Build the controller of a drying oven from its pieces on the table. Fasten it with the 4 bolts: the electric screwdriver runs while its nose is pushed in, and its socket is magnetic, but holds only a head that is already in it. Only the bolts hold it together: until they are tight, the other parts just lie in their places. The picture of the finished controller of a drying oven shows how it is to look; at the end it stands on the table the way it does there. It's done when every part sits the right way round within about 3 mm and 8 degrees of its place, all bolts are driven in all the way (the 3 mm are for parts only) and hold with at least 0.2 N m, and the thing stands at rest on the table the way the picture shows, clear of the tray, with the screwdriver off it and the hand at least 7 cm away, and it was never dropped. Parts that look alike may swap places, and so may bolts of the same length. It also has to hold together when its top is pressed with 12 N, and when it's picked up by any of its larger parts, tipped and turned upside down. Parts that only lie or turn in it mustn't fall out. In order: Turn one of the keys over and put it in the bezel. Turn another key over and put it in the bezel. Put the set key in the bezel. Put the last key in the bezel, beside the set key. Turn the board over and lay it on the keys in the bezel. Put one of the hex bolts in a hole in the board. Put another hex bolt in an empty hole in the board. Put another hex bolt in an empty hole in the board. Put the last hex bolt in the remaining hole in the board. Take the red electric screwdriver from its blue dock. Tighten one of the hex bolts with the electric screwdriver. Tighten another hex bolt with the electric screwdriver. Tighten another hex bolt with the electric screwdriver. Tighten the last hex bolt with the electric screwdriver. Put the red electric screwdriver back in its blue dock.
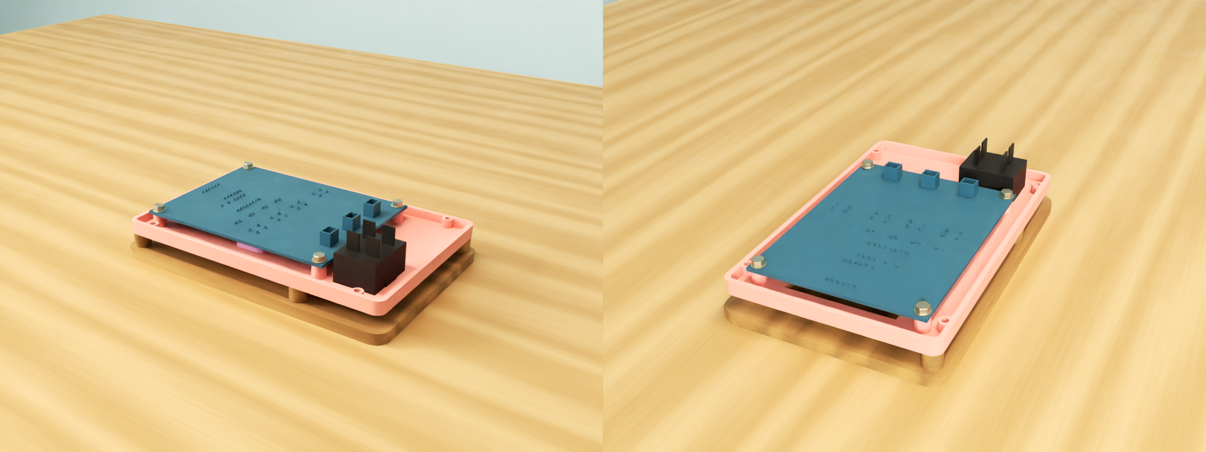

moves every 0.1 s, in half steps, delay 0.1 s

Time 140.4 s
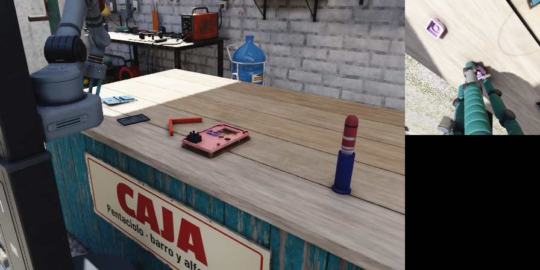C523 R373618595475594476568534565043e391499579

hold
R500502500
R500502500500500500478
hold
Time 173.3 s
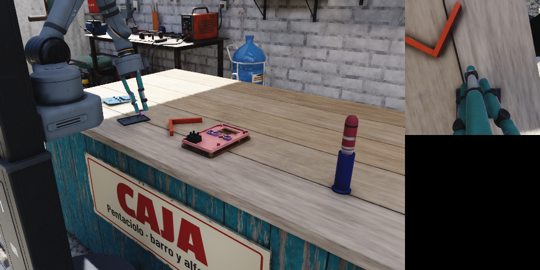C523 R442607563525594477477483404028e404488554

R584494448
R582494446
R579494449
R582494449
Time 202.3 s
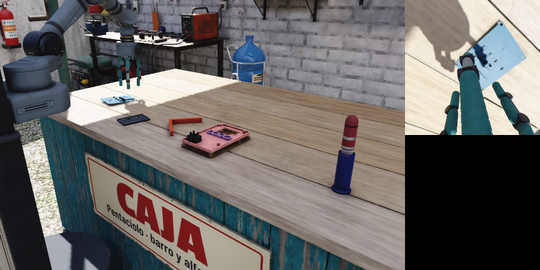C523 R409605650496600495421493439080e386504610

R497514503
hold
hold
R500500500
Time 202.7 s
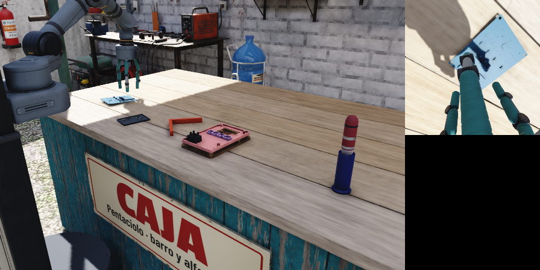C523 R407609652495600496420493440080e386506611

hold
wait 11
R500504500500502500500
R500510500
R497518500
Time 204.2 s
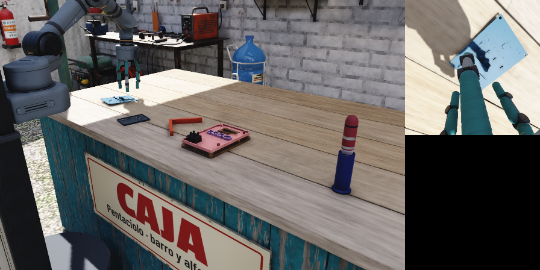C523 R407610652495600496420493440080e386506611

R497526500
R500530500
R500530500499502501500
R500526500
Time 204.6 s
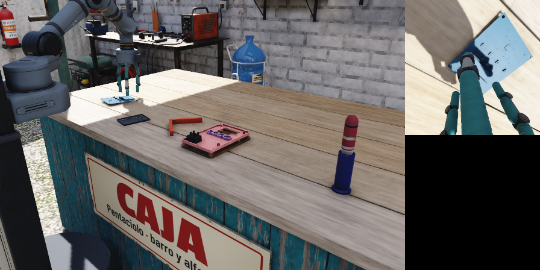C523 R406615652495600496420493441080e386508613

R499520499
R499512499
R499508499
hold
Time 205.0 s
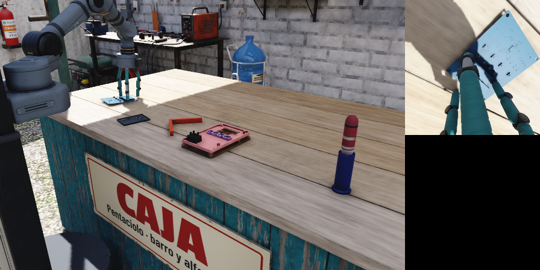C523 R406619652494600495419492441080e387511614

hold
R500500500500500500476
hold
hold
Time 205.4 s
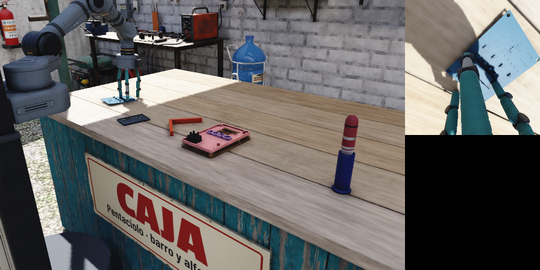C523 R406620652494600495419492441077e387511614

hold
hold
hold
hold
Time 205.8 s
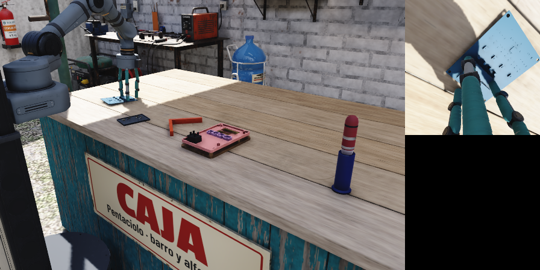C523 R406620652494600495419492441065e387511614

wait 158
R503498500
R503494500
R503488500
R500480500
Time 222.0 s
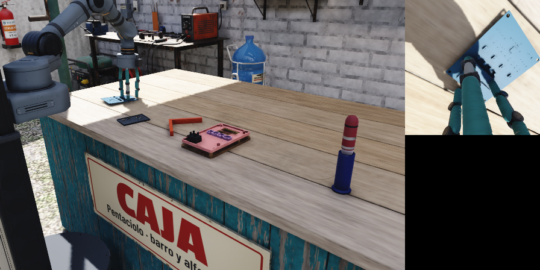C523 R407619652494600495419492441065e387511614

R499470499
R497458497
R497452500
R499452501
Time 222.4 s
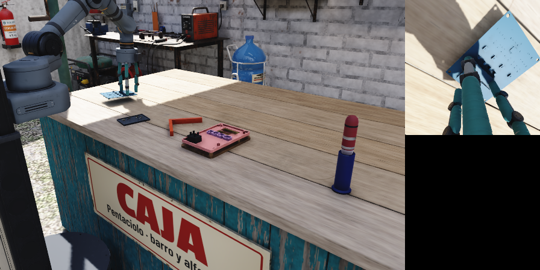C523 R406612652494600496419493441065e386507612

R500458500
R501470499
R501480499
R500492500
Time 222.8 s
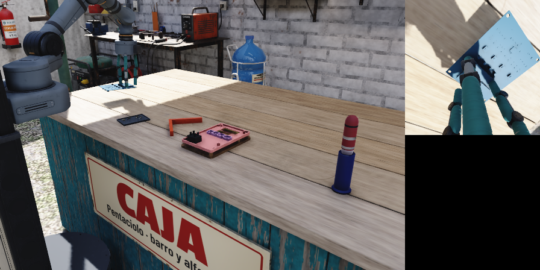C523 R406603652494600495419493441065e385503610

hold
hold
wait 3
B500499500
B500497500
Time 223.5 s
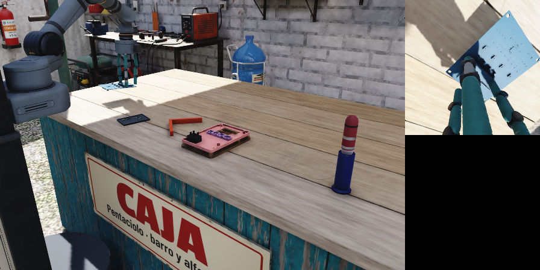C523 R406603652494600495419492441065e385503610

B499495500
B499495500
B501494500
B501493500
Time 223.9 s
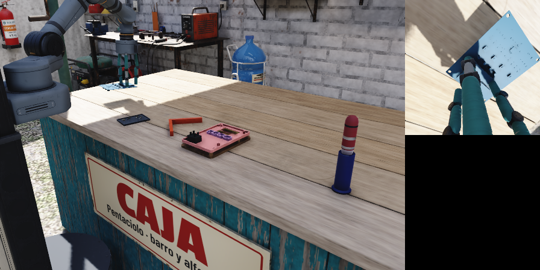C523 R408603650494600495419493441065e386503608

R501500501 B499492500
B499491500
B500490500
B500490500
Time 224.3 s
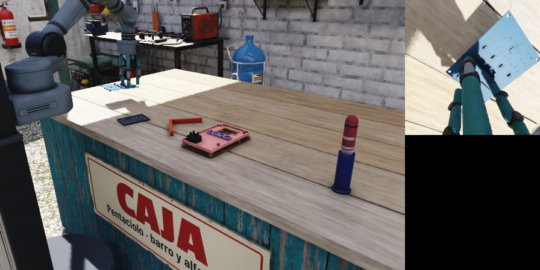C523 R410603648494600495419493441065e389503606

B500490500
B500490500
B500490500
B500490499
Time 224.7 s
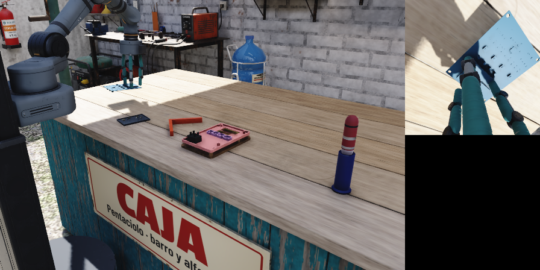C523 R414603645494600495419493441065e392503603

B500490499
B500490500
B500491500
B500492500
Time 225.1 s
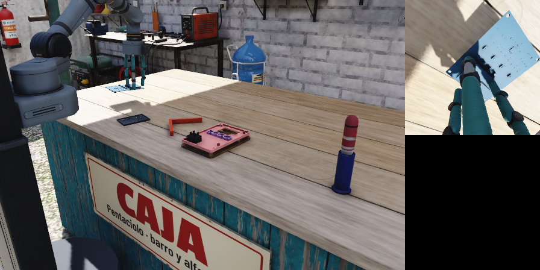C523 R417603642494600495419492441065e396503600

B500493500
B500493500
B500494500
B500496500
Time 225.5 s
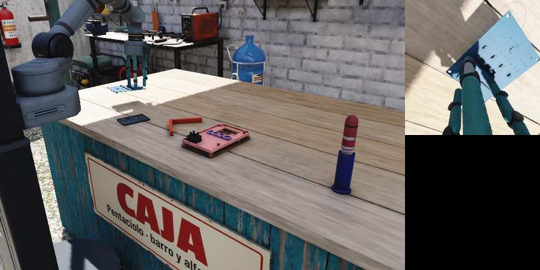C523 R420603640494600495419492442065e398503598

B499497500
hold
hold
B501499500
